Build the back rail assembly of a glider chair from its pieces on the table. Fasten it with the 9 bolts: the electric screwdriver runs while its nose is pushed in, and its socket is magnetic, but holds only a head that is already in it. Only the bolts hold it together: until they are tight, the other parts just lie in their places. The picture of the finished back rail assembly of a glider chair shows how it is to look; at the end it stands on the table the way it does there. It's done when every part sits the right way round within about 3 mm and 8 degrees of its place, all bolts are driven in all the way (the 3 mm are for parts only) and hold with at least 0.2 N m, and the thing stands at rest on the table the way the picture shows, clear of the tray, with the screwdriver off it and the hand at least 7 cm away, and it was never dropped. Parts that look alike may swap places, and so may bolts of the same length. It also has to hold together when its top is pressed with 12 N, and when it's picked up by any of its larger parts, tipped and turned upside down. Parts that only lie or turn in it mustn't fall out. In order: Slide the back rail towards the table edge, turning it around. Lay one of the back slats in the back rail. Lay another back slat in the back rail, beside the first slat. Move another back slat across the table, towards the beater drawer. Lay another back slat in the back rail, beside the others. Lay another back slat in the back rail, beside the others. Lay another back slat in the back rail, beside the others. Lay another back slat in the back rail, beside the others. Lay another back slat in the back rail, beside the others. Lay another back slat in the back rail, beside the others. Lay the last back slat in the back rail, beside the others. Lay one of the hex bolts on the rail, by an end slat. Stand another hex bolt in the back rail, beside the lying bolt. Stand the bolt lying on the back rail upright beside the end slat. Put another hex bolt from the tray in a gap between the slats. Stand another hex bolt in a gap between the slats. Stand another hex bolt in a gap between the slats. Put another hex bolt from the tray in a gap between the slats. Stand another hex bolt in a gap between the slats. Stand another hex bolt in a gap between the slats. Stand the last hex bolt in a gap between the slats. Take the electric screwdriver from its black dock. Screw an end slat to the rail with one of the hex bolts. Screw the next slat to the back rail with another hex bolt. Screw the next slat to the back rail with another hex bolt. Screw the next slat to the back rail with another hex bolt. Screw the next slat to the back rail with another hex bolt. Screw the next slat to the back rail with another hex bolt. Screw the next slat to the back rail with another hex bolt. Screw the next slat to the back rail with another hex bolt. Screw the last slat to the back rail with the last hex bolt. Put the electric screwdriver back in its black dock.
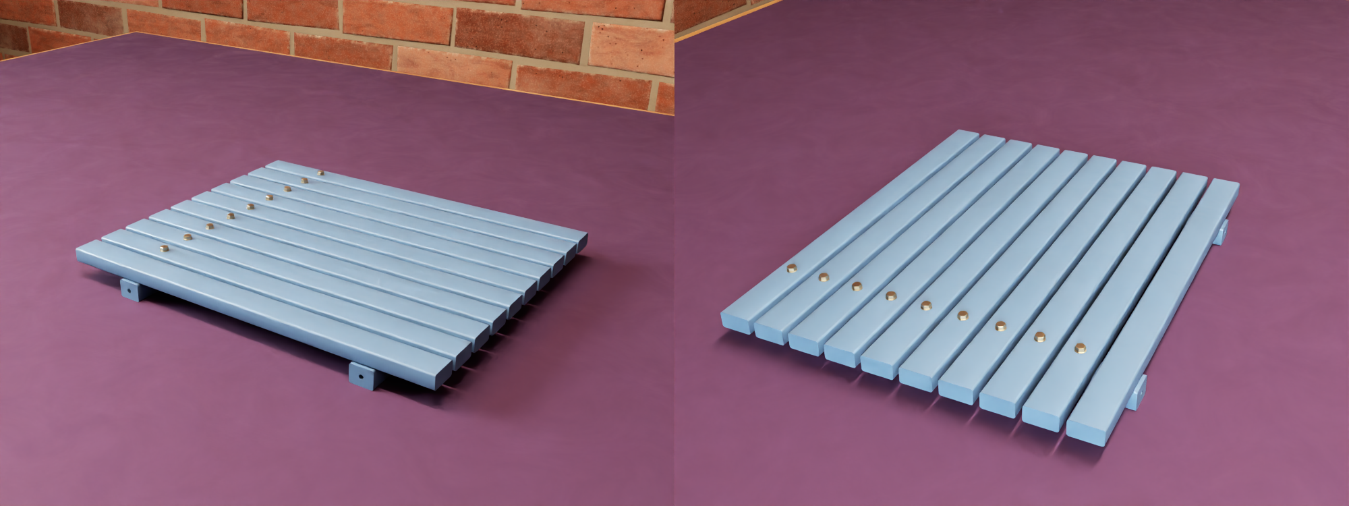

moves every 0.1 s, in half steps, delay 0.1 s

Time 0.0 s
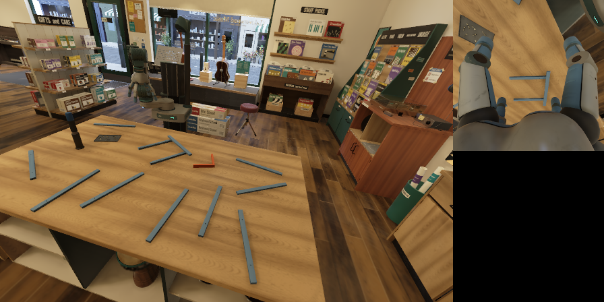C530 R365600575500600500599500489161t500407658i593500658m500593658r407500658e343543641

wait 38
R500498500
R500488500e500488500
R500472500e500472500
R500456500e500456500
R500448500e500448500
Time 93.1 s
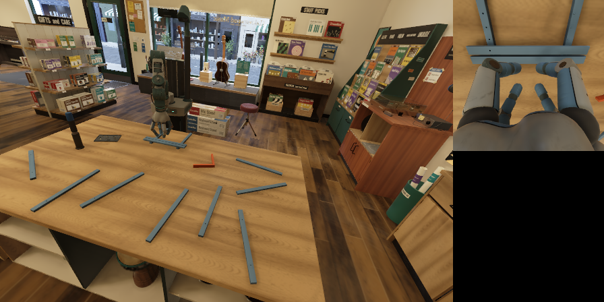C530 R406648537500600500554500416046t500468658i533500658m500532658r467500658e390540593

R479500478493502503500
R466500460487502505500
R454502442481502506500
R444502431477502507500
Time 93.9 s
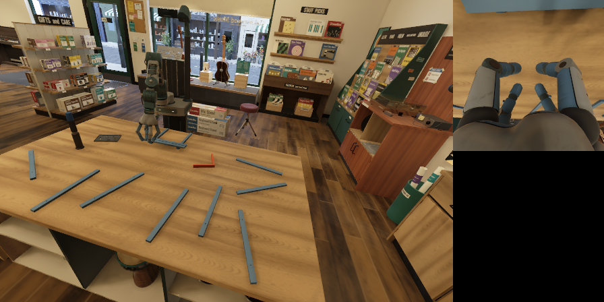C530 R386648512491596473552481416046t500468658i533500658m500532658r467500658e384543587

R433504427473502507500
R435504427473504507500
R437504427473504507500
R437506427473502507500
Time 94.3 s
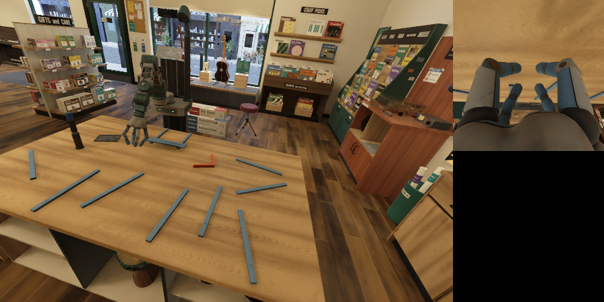C530 R373649498486590458551470419046t500468658i533500658m500532658r467500658e380547584

R437506427473502507500
R435506427473502507500
R435506427473502507500
R437504427473502507500
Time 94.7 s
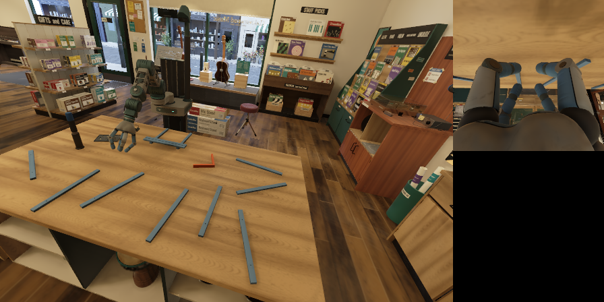C530 R359650482481580443552459425046t500468658i533500658m500532658r467500658e375553577

R437504429473502505500
R442504432474502505500
R447506437476502505500
R463504454482500503500
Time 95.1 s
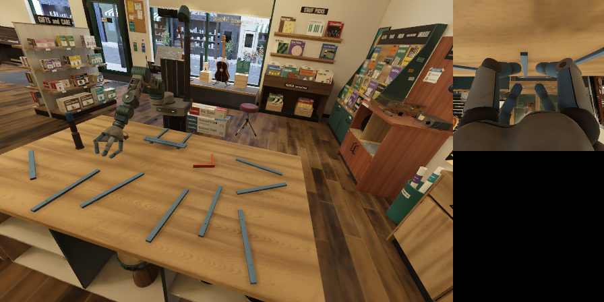C530 R345651465476566429553447434046t500468658i533500658m500532658r467500658e368566570

R476502472488500502500
R489498488
R497500496
R500500500498500500500
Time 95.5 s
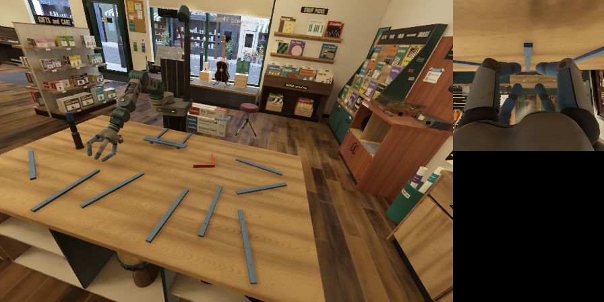C530 R342651461476562426554445436046t500468658i533500658m500532658r467500658e366569568

hold
hold
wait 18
R497504496
R494508491
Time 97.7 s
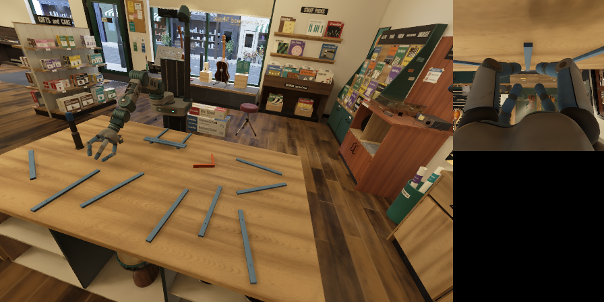C530 R342651461476561425554444437046t500468658i533500658m500532658r467500658e366569568

R490518480
R488524468500502500500
R487532464
R489532463500502500500
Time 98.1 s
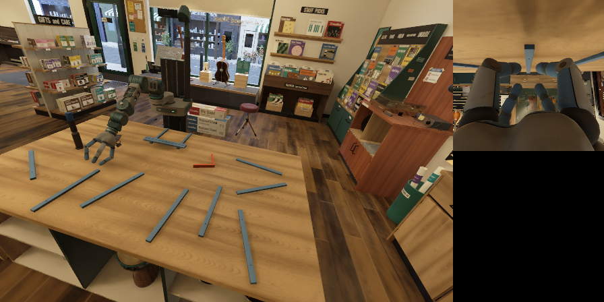C530 R339656455475562426553445436046t500468658i533500658m500532658r467500658e365580565

R490528471
R497526482
R498524492
R500522498
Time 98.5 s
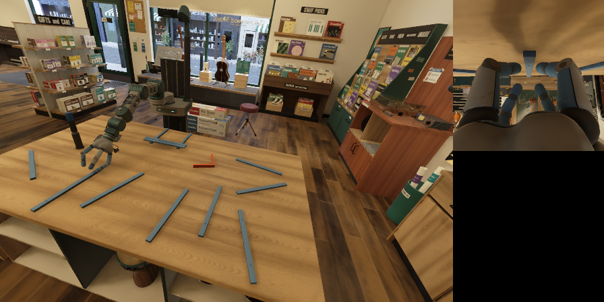C530 R338662451474562426553445435046t500468658i533500658m500532658r467500658e365591563

R500518500
R502512500
R502506500
hold
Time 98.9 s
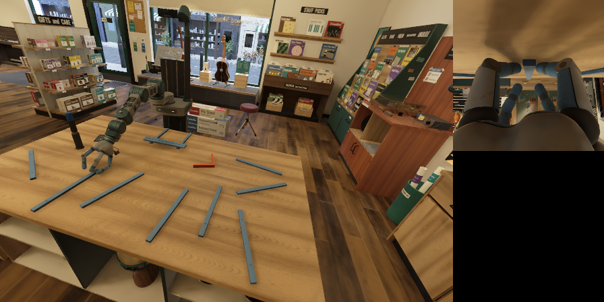C530 R338665451474562426553444436046t500468658i532500658m500532658r467500658e365594563

hold
Rt500508500i493500500m500492500r508500500
Rt500513500i488500500m500488500r513500500
Rt500513500i488500500m500487500r513500500
Rt500509500i497500500m500490500r510500500
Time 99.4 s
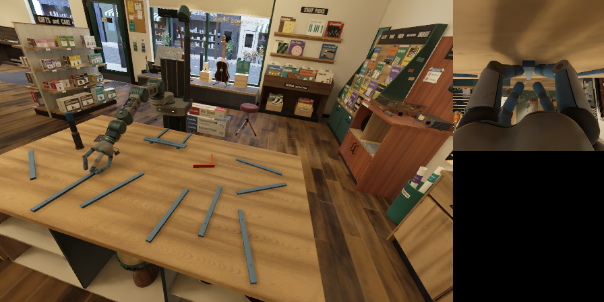C530 R338665451474562426553444436029t500477658i526500658m500524658r476500658e365594563

Rt500506498i491500497m500494498r506500498
Rt500508496i484500494m500490495r510500495
Rt500510495i481500493m500488494r512500494
hold
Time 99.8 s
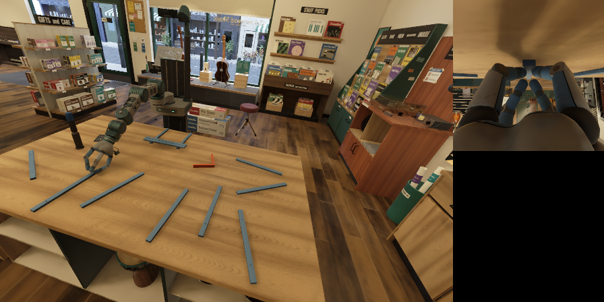C530 R338665451474562426553444436013t500481658i521500658m500513655r487500655e365594563

Rm500495498r505500498
Rm500496498r504500498
hold
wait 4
R503502506
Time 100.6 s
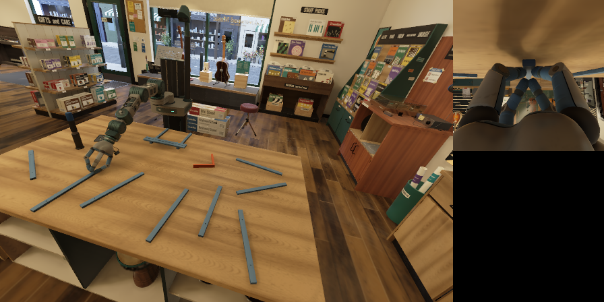C530 R338665451475562426553444436011t500481658i521500658m500511654r489500654e364594563

R507502513
R509502527
R512500539502500500500i486500493
R514498550506500499500
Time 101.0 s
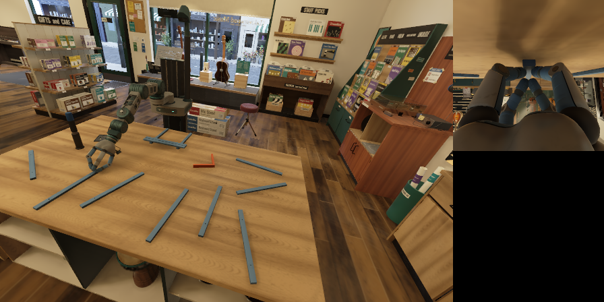C530 R340665456475562426553444436011t500481658i521500658m500511654r489500654e365585564

R518498560510500498500
R518498564511500496500
R517498566513498495500
R514498564515498495500
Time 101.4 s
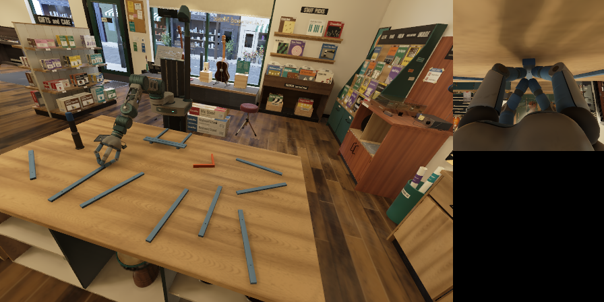C530 R343665467476567429552447433010t500482658i521500658m500511654r489500654e366575566

R514500562515498495500
R516500562515498495500t500508496
R516500564515498495500
R514500564515498495500
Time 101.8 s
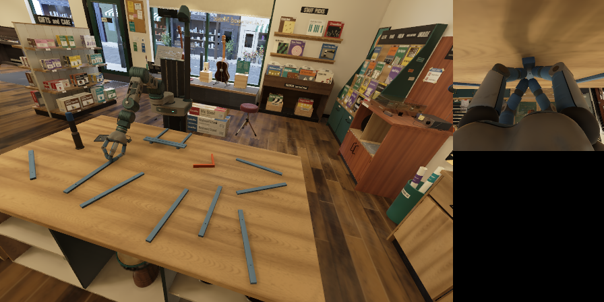C530 R347665481480575436551453428009t500483657i522500658m500511654r489500654e366564571

R514502564516498497500
R513502565516496497500
R513502565515496495500
R511502565515498495500
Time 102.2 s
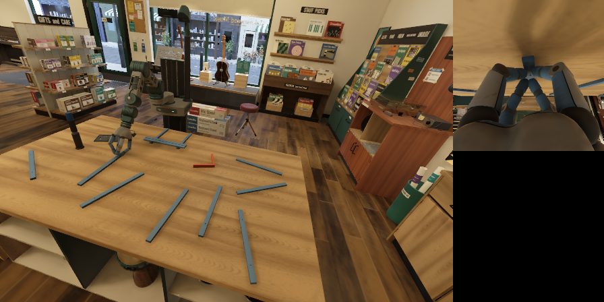C530 R350665497484582445551460424008t500484657i522500658m500511654r489500654e366555577

R510502563515498495500
R512502563515496495500
R509502566516496497500
R507504568516496497500
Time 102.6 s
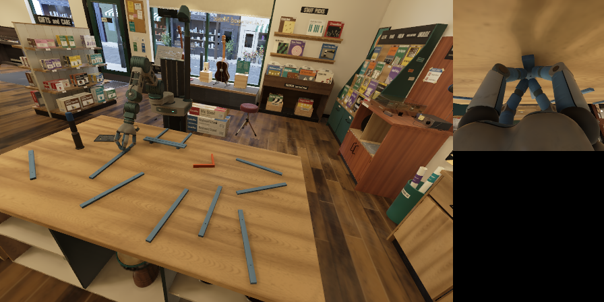C530 R353665509487587453552465422008t500484657i522500658m500511654r489500654e366550581

R507504566516496497500
R506504564515496495500
R506504562513496495500
R505506556512496498500
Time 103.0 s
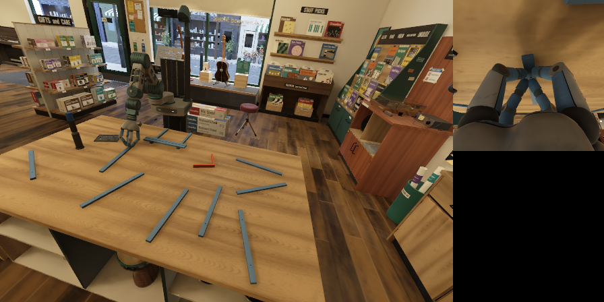C530 R354665525491592462553472420008t500484657i522500658m500511654r489500654e364544587

R504506542510496498500
R503506526
R501506516
R500508512504500501500t500504498i488500494m500500499r500500499
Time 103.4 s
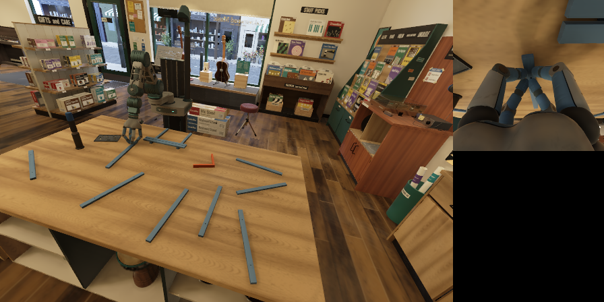C530 R355665531493593465555474420008t500484657i522500658m500511654r489500654e364542590

Rt500495500i499500498m500510502r490500502
Rt500487500i508500499m500519503r481500503
Rt500486500i512500500m500519503r480500503
R498502498500500500500t500487501i514500501
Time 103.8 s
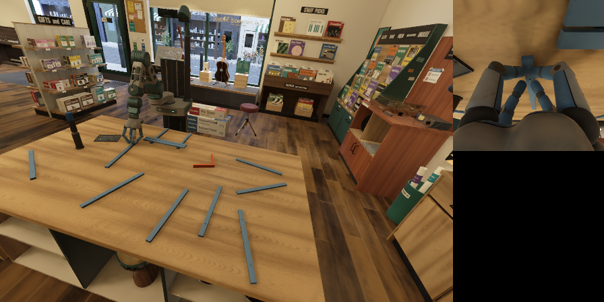C530 R355666533492594467555476420029t500475657i524500656m500523656r477500656e364542590

Rt500494501i510500501
Rt500499500i503500500r498500500
Ri499500500
hold
Ri498500500
hold
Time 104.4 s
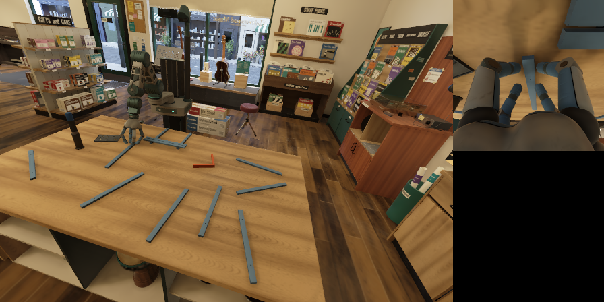C530 R355666532492594467555476420046t500467657i533500657m500532657r468500657e364543589

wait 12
R500492500
R500482500
R500466500
R500452500
